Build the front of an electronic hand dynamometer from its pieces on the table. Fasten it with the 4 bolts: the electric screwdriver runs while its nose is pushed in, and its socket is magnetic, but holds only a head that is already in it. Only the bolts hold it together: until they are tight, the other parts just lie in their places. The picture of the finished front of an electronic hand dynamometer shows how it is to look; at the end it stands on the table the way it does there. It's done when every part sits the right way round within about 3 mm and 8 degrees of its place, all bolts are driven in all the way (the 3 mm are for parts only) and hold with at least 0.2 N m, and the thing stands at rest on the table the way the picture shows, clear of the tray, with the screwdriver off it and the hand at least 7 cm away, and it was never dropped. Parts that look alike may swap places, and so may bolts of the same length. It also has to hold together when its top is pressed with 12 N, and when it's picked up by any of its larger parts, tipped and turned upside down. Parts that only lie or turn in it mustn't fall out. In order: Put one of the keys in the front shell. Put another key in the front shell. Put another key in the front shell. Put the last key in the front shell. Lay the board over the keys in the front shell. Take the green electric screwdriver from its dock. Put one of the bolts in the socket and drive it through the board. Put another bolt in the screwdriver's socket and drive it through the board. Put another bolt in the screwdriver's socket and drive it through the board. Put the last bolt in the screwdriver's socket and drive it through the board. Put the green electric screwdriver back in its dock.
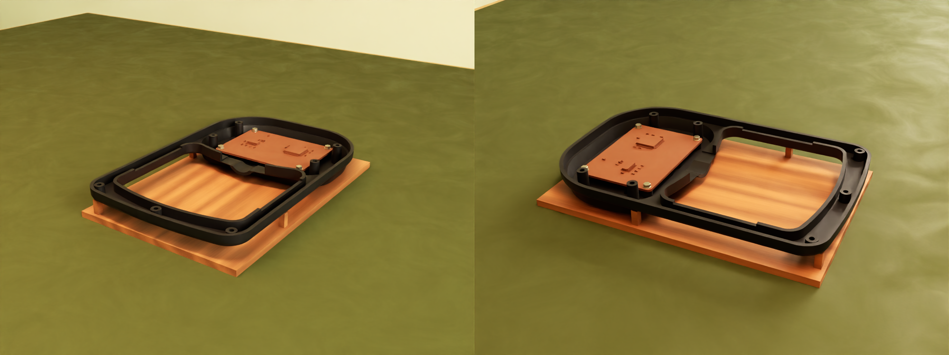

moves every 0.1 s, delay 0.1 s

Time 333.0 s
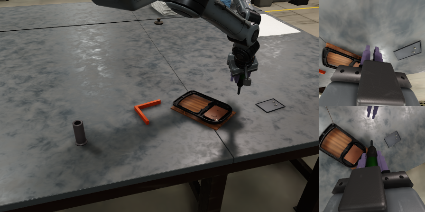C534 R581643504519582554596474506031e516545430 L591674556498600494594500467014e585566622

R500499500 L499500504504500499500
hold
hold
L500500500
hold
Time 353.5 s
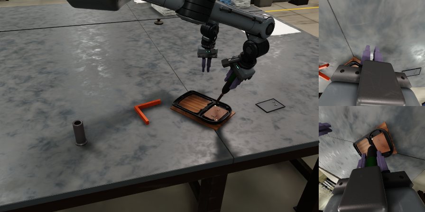C534 R571649508481592536542540419031e523554451 L560674581500600500600500492014e538565641

R491481518486500493500
R491481519486500493500
R491481517487500493500
R491482516487500493500e506474523
R493485512489500494500e505473524
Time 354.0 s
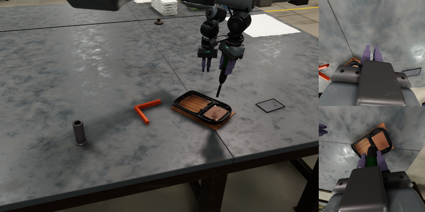C534 R566639517494599510546512412031e526543459 L560674582500600500600500492014e538565641

R496489509493499496500 Le500500500
R497495504496500498500e502490511
Le500503502
R502497501e500495502
R500500500 Le500503501
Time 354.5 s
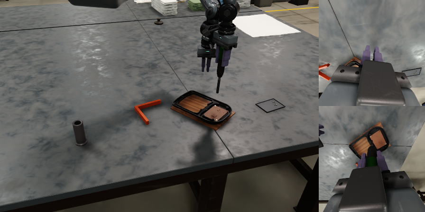C534 R564635521500600500546500411031e527538464 L560675581500600500600500492014e538565640

Re500497501
Le500503502
Re500496501
Le500504502
Re500497501
